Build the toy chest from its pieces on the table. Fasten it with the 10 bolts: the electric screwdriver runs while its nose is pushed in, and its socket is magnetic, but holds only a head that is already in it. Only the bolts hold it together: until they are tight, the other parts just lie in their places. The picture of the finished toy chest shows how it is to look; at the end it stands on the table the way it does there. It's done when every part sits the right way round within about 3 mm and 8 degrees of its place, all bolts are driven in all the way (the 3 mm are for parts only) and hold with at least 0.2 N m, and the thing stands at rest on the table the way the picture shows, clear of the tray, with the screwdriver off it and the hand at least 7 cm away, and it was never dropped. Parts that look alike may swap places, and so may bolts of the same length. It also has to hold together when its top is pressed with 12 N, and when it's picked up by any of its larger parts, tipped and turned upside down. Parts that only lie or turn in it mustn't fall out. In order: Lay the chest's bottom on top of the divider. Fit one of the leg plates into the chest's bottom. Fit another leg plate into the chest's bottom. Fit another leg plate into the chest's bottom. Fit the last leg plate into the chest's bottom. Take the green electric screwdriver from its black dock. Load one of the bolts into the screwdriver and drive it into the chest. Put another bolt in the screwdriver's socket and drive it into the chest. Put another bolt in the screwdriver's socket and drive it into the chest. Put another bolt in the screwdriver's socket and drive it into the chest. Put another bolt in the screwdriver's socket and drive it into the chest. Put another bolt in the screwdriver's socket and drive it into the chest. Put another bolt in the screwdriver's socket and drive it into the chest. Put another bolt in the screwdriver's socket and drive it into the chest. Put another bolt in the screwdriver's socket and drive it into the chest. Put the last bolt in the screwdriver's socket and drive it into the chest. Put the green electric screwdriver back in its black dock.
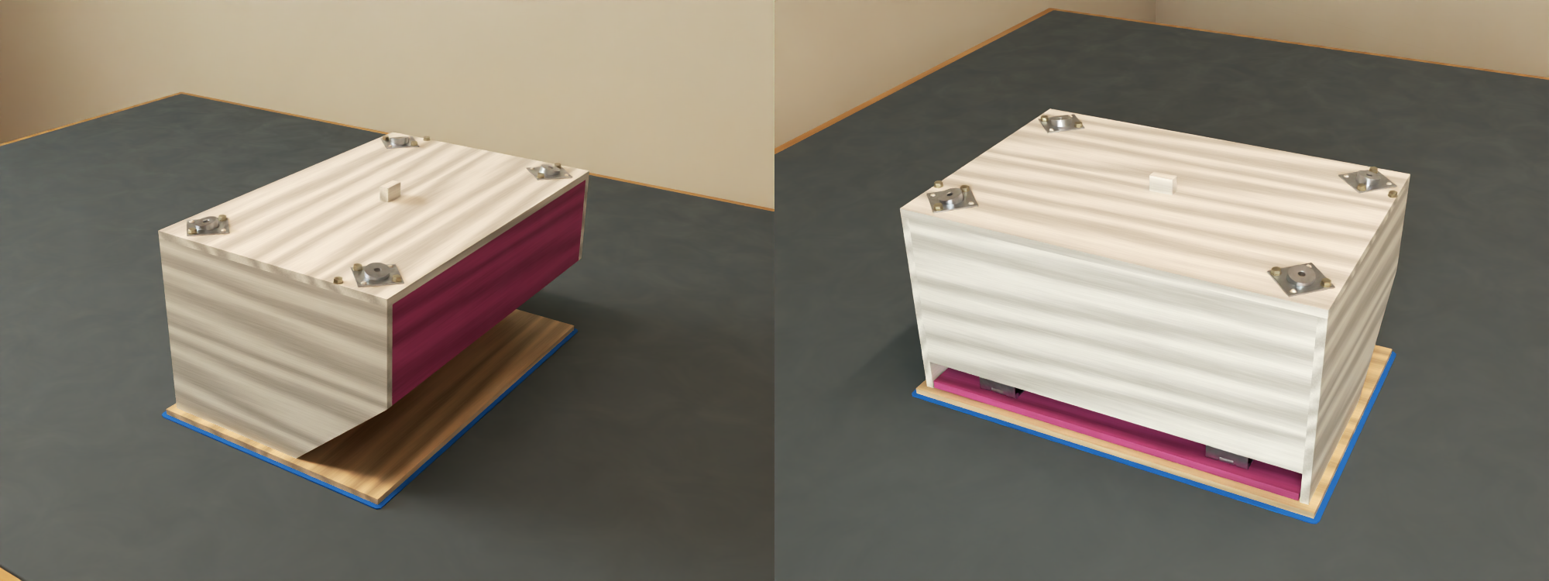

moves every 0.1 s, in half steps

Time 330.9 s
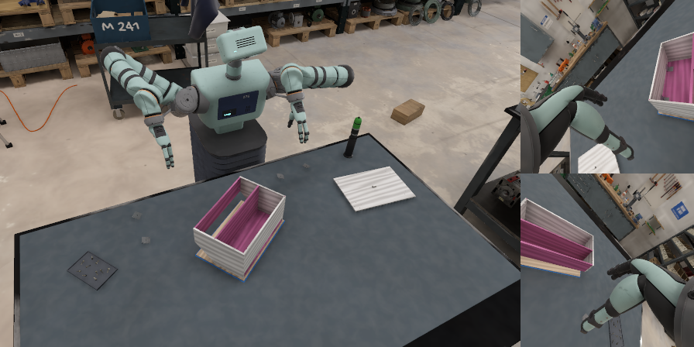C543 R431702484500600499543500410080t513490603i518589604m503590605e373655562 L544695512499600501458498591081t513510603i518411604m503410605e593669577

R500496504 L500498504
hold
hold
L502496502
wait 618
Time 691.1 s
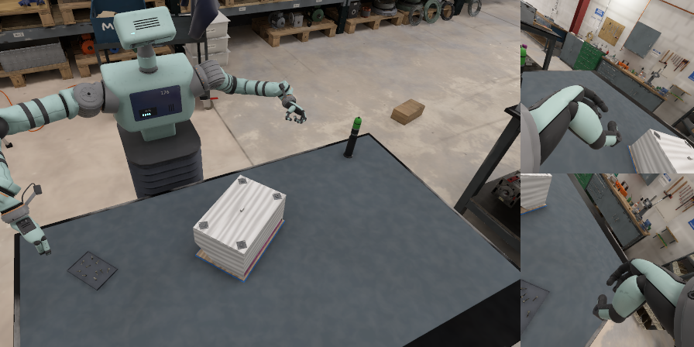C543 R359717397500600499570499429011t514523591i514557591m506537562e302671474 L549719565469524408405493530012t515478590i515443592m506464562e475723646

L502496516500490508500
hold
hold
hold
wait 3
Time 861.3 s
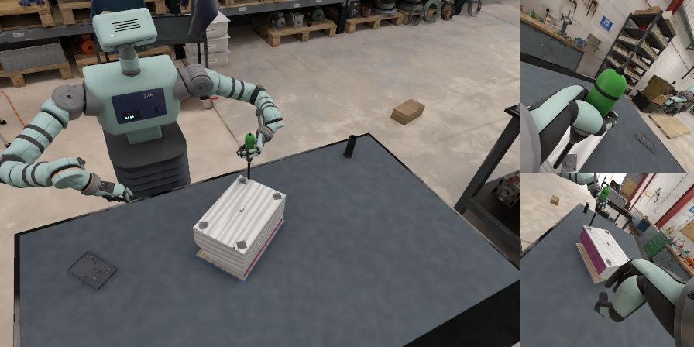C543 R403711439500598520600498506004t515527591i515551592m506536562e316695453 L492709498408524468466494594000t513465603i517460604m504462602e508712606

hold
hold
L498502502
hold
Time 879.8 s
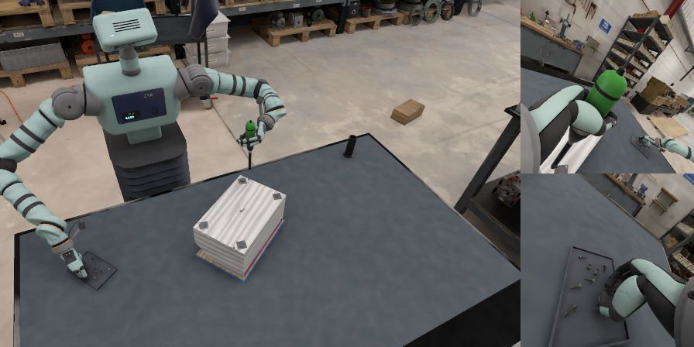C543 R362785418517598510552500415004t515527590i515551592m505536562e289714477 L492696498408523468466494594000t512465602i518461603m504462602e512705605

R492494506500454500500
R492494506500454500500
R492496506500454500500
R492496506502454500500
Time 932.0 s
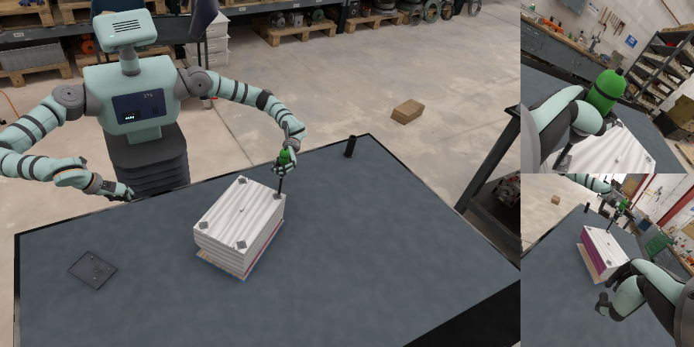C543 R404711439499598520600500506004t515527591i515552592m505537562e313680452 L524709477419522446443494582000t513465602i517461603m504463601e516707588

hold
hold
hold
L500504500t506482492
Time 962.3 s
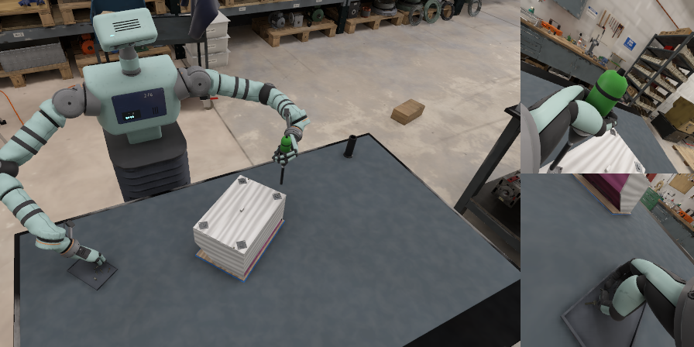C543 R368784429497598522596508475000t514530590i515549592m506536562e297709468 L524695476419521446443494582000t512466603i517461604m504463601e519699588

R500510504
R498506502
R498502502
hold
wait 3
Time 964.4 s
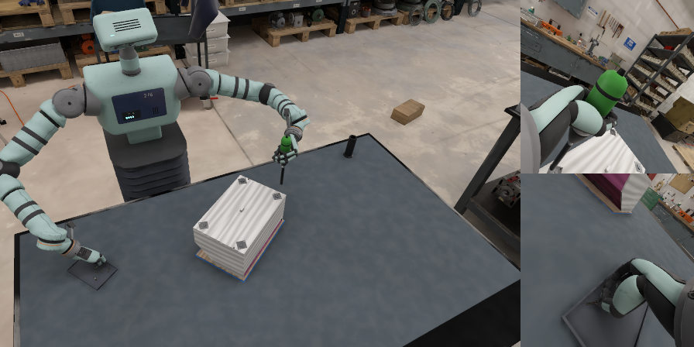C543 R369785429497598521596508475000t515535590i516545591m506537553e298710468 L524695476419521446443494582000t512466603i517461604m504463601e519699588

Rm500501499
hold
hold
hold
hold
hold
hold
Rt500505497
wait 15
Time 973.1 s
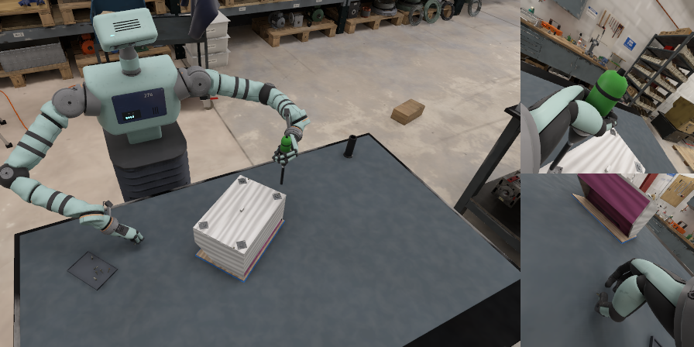C543 R397781451506598519596499473004t514527591i515552592m505536563e304715466 L524695476419521446443494582000t512466603i517461604m504463601e519699588

Re500522512
Re499540526
R498498502e501546532
Re503538528
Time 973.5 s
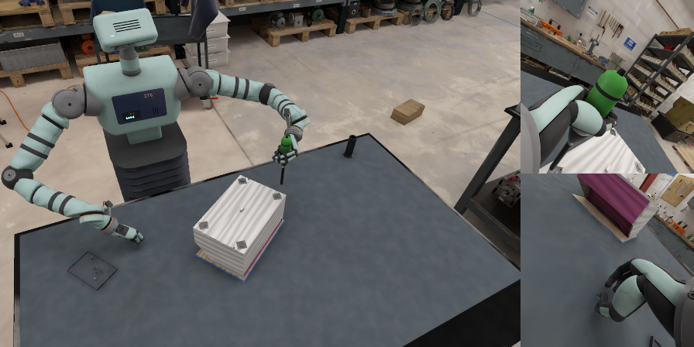C543 R397781451506598520596500473005t514527591i515552592m505536563e304721471 L524695476419521446443494582000t512466603i517461604m504463601e519699588

hold
hold
hold
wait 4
R496496500i500499500
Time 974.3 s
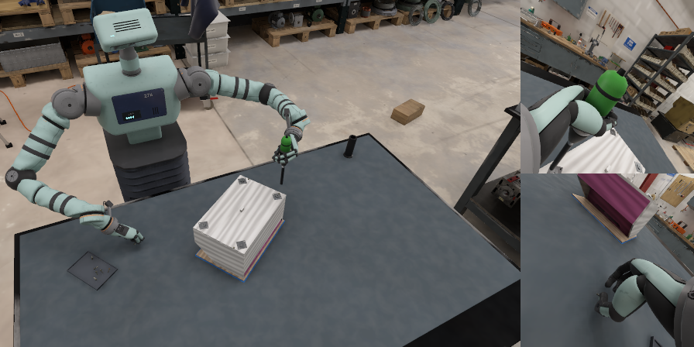C543 R397781451506598519596499473005t514527591i515552592m505536563e304724473 L524695476419521446443494582000t512466603i517461604m504463601e519699588

R496492500
R494490496t500501500
R488492492t500504499i500497499m500500499
R486494488t501506497i501495497m500500497
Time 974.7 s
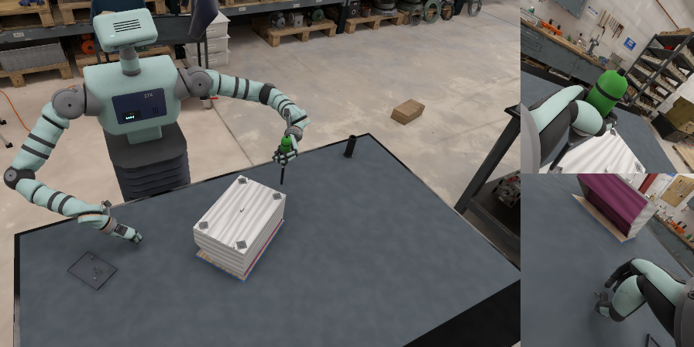C543 R396780450506598519596499473003t514528590i515551592m505536562e303723472 L524695476419521446443494582000t512466603i517461604m504463601e519699588

R486496488t501508496i501493496
R488498490t501504498i501496498m500500497
R490502492t500502500i500498500m500500497
R492504494t499496503i499504503m500500502
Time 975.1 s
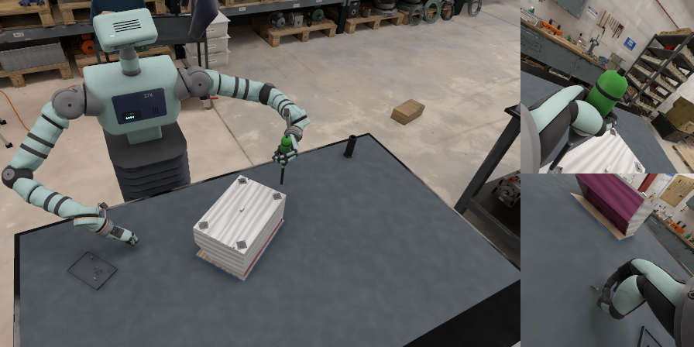C543 R394780448506598519596499473000t515534588i516545589m505536559e302722472 L524695476419521446443494582000t512466603i517461604m504463601e519699588

Rm500499503
Rm500500504
Rt500498501
hold
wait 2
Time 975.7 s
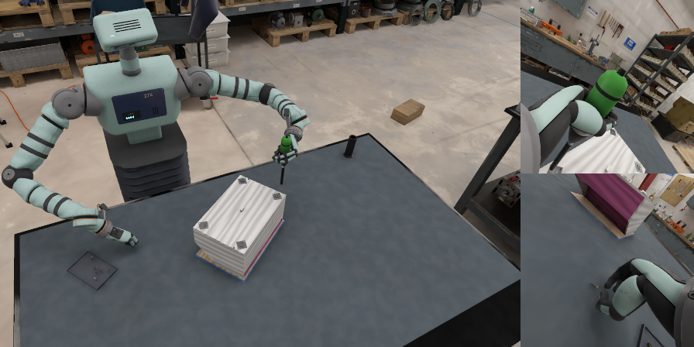C543 R393780447506598520596499473000t515530591i515549592m506536562e302722472 L524695476419521446443494582000t512466603i517461604m504463601e519699588

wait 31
Li498521487
hold
hold
hold
hold
hold
hold
hold
hold
hold
hold
hold
hold
hold
hold
Rt500499500i500501500
R500500504
R506504508498502500500
R510510512498504500500t500498500i500502500
R510514512500506500500t500498500
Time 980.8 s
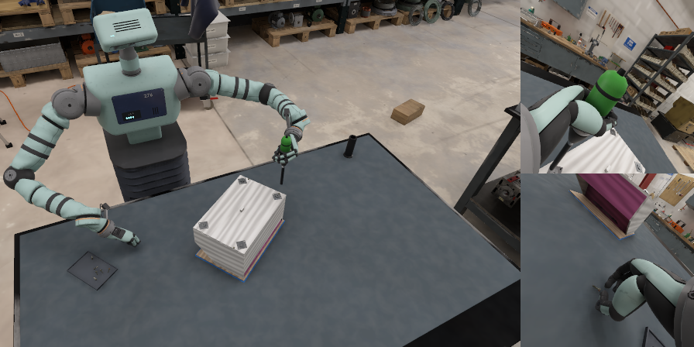C543 R395782449506598519596499472002t515529590i515551592m505536562e303723473 L524695476419521446443494582000t512466603i517461604m504463601e519699588

R508514508
R504510504
R498506502500504500500
R494502502500512500500
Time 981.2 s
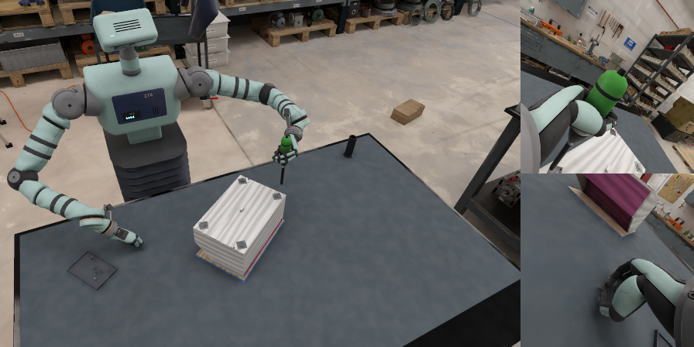C543 R396785449506598519595500469004t515527590i515552592m505536562e305725474 L524695476419521446443494582000t512466603i517461604m504463601e519699588

R492498504500524500500
R490498504500536500500
R490498506500540500500
R490498508498542500500
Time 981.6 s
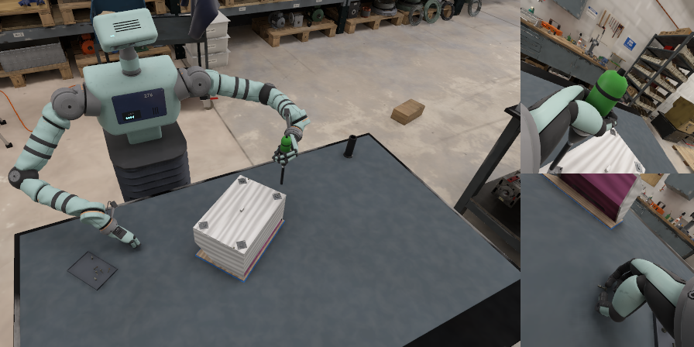C543 R395785450511598517585500447004t515527590i515552592m505536562e302729479 L524695476419521446443494582000t512466603i517461604m504463601e519699588

R490500508498544500500
R492498508500544500500
R492498508500544500500
R492498508498544500500e517548562
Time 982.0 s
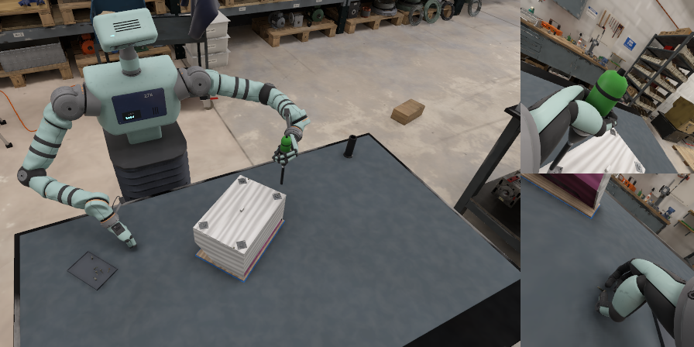C543 R393785451516598513563500422004t515527590i515552592m505536562e302738490 L524695476419521446443494582000t512466603i517461604m504463601e519699588

R494498510498544500500
R494498510498542500500
R494498510498542500500
R494498512500544500500
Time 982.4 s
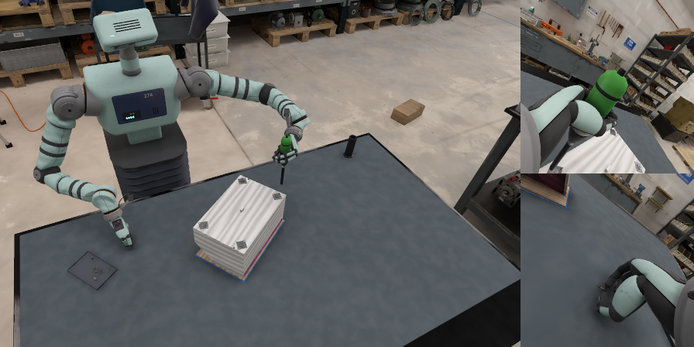C543 R392785453519598506534499406004t515527590i515552592m505536562e307747504 L524695476419521446443494582000t512466603i517461604m504463601e519699588

R496498512500544502500
R498498512500542502500
R500498512500542500500
R500498512498544500500e555520547
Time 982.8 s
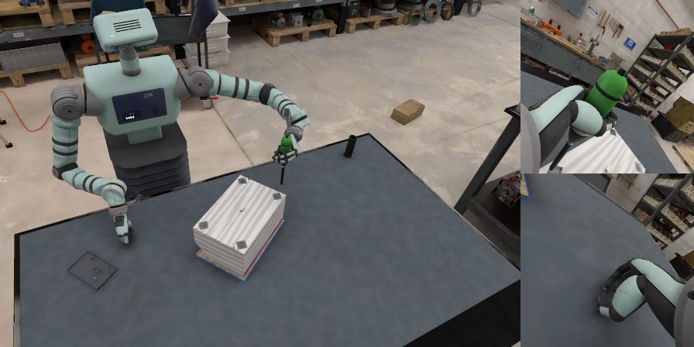C543 R392785454520598500501500400004t515527590i515552592m505536562e318753516 L524695476419521446443494582000t512466603i517461604m504463601e519699588

R500498512500544502500
R502498510500542502500e553510525
R502498510500542502500e542506507
R502498510500542500500e540504501
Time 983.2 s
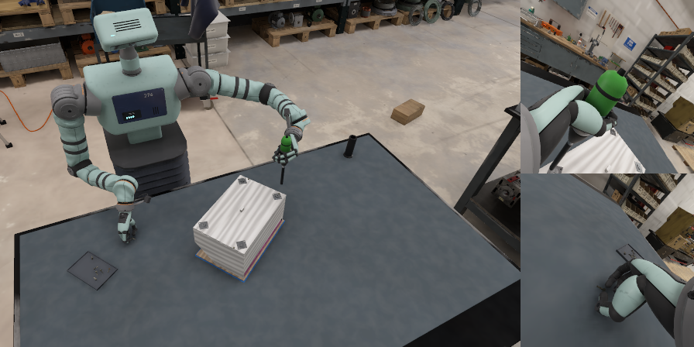C543 R392785456518598493468499405004t515527590i515552592m505536562e328756522 L524695476419521446443494582000t512466603i517461604m504463601e519699588

R504498510500542500500e544504505
R504498510500544500500
R504498510500542500500e563502525
R504498510500540502500e554498511
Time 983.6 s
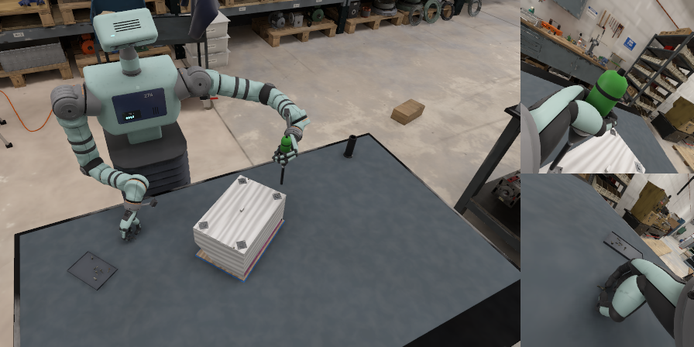C543 R393785458516598488440500420004t515527590i515552592m505536562e340757526 L524695476419521446443494582000t512466603i517461604m504463601e519699588

R504496508500532502500e542496501
R502496504500520500500
R500490502500510500500e514500496
R498480502
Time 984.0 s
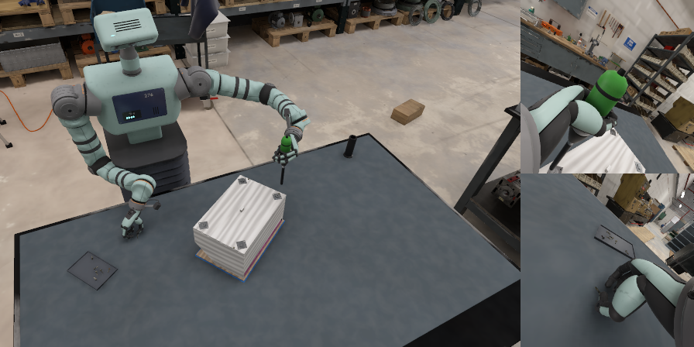C543 R393784459513598485427499432004t515527590i515552592m505536562e346756526 L524695476419521446443494582000t512466603i517461604m504463601e519699588

R498476500500486500500e484502486
R498480498500468500500
R496488496500452500500
R496496494500440498500e413494444
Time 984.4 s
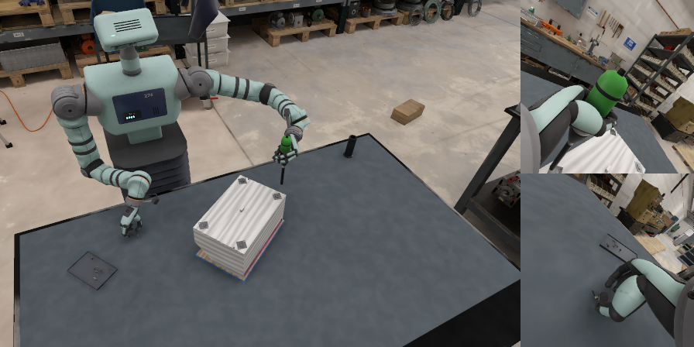C543 R394780459515598488443499418004t515527590i515552592m505536562e338756521 L524695476419521446443494582000t512466603i517461604m504463601e519699588

R498498494500434498500
R498498494500432500500i500499500e404472422
R498496494502432500500
R498496494502432498500
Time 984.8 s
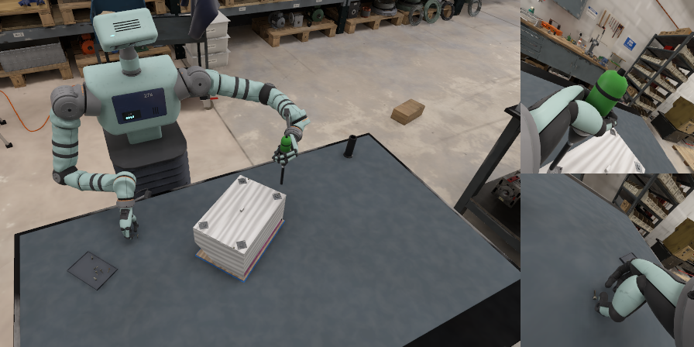C543 R394781457518598497490499401004t515527590i515551592m505536562e317751506 L524695476419521446443494582000t512466603i517461604m504463601e519699588

R498496494502430498500t500501500e422438414
R498496494502430498500
R498496494502432498500
R500496494502432498500
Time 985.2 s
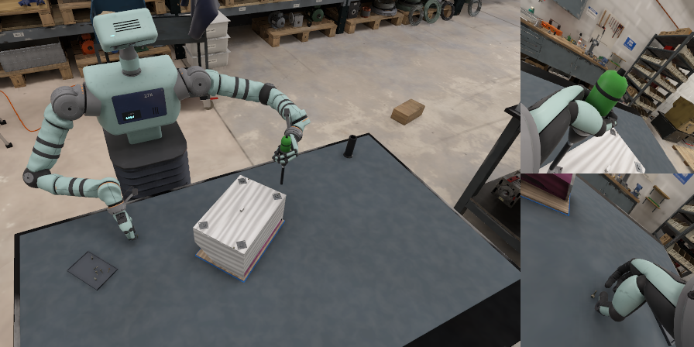C543 R395781456517598507541499409003t515528590i515551592m505536562e303737489 L524695476419521446443494582000t512466603i517461604m504463601e519699588

R500496494502430498500
R498496494502430498500i500499500
R500496494502432498500t500501499i500498499
R502496494502432498500t500504498i500496498m500500498
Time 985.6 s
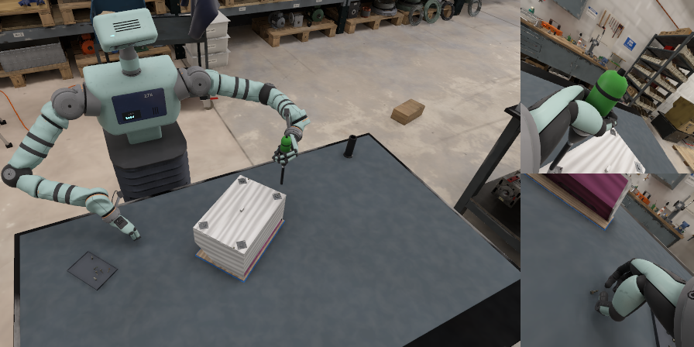C543 R395781456511598515581500442002t515528590i515550592m505536562e300722474 L524695476419521446443494582000t512466603i517461604m504463601e519699588

R500494494502432498500i501496498m500500497
R500494494502432500500t500500501i500501501m500500501
R500494492500432500500m500500502
R500494492500432500500i499502501
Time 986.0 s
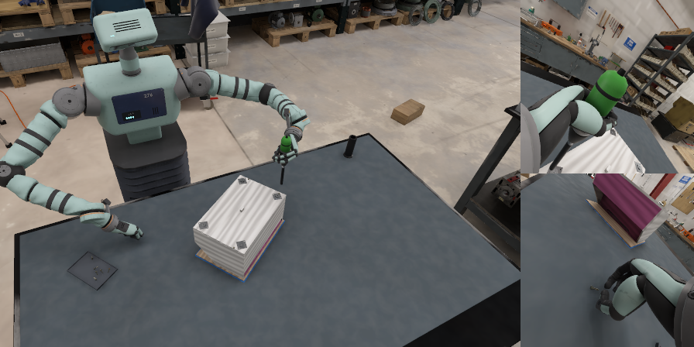C543 R395781455503598519599501483000t515531590i516549591m506536561e306708462 L524695476419521446443494582000t512466603i517461603m504463601e519699588

R502494496502432498500
R504494498502432498500
R502494498502432500500
R502496498500432500500
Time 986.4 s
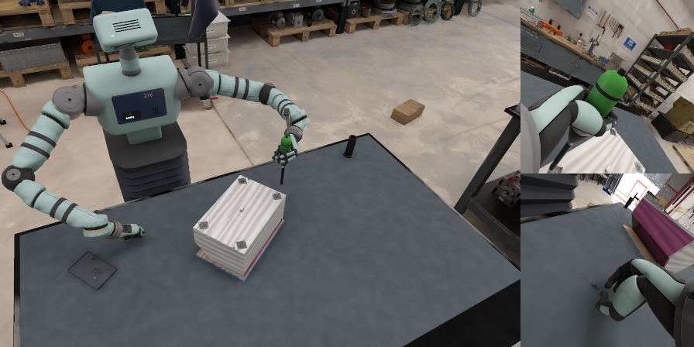C543 R396780454492598519592500540001t515529591i515550591m506536563e316710458 L524695476419521446443494582000t512466603i517461603m504463601e519699588

R502498498500444500500
R500498498500460502500
R498496500500476502500
hold
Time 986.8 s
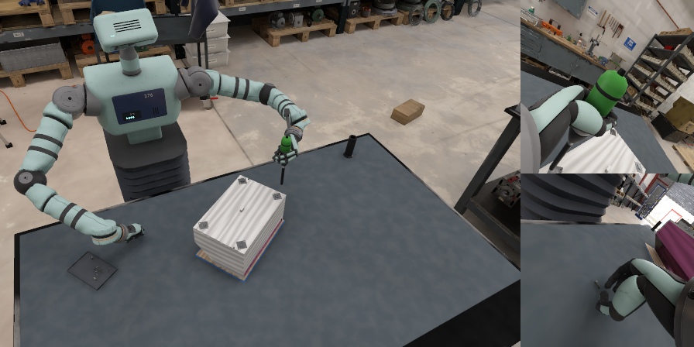C543 R396780454487598516575500566001t515529591i515550591m506536563e325711456 L524695476419521446443494582000t512466603i517461603m504463601e519699588

hold
hold
hold
hold
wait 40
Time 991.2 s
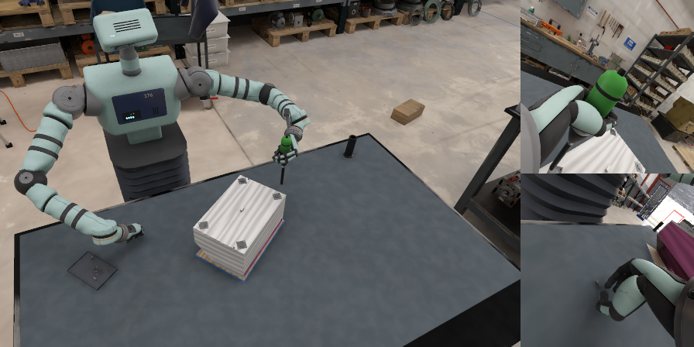C543 R396780454486598515574500568001t515529591i515550591m506536563e325711456 L524695476419521446443494582000t512466603i517461603m504463601e519699588

Re500516508
Re496536518
Re499546526
Re501550530
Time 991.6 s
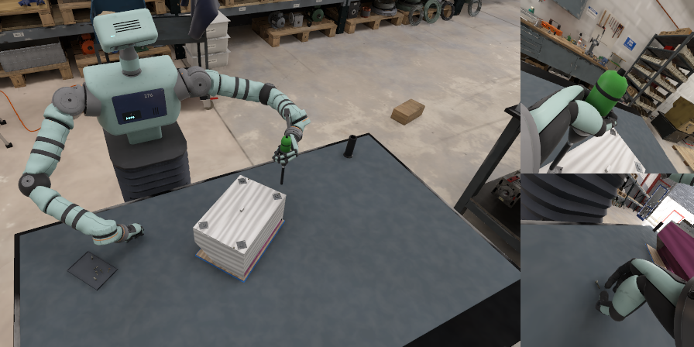C543 R396780454486598515574500568001t515529591i515550591m506536563e324717459 L524695476419521446443494582000t512466603i517461603m504463601e519699588

R498498502e505550532
Re507538526
hold
hold
